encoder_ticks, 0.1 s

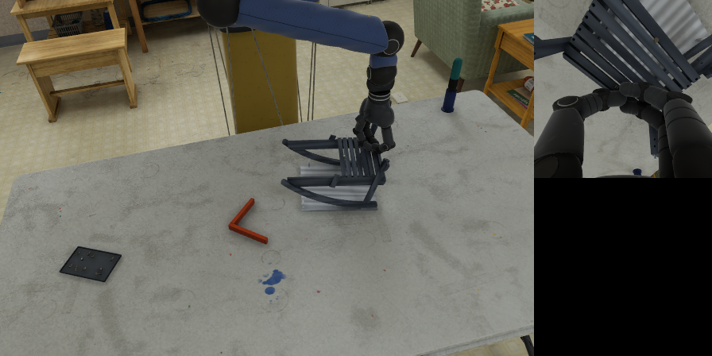R joints 86 2 -107 86 -73 -3 -29, 704 180 143, 0 -1 -100, -92 -39 0, 0, tips 0 -6 158, 15 4 159, -15 6 159. Torso joints 840. Base. Camera 1738 -322 1038, -74 12 -66, 22 97 -7
3028,2067,825,3022,1221,2018,1718,0,0,-6,158,15,4,159,-15,6,159,840,0,0,2048

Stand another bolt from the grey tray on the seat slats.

3023,2067,823,3018,1224,2015,1719,0,0,-4,156,15,3,159,-15,4,158,840,0,0,2048
